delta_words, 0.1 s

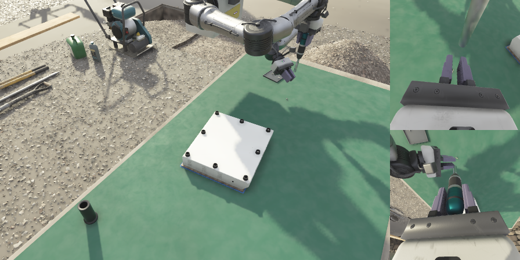R 480 558 1124, 0 100 0, 72 0 -69, 31. L 472 762 1138, 45 41 -80, -87 0 -49, 14. Base. Camera 878, 0 70 71, 100 1 0

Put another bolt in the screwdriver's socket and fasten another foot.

R left 3 down 1 away 3 tipaway 0 close 31 L left 3 down 2 away 4 tipaway 0 B498500501
